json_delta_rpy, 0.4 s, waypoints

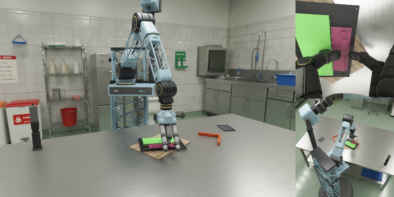R 675 330 40, 5 1 -100, 97 22 5, 17, tips 0 -22 158, 30 122 159, 0 19 160, -30 125 157. Base. Camera 1651 323 444, -98 -9 -17, -9 100 0

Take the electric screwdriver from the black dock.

{"arm": {"position": {"x": 1.0, "y": 0.3, "z": 26.6}, "grip": 0.12, "thumb": {"thumb_x": 0.0, "thumb_y": 0.5, "thumb_z": 0.1}, "index": {"index_x": 0.0, "index_y": 2.7, "index_z": -2.6}, "middle": {"middle_x": 0.0, "middle_y": 0.1, "middle_z": -0.1}, "ring": {"ring_x": 0.0, "ring_y": 0.1, "ring_z": -0.1}}}
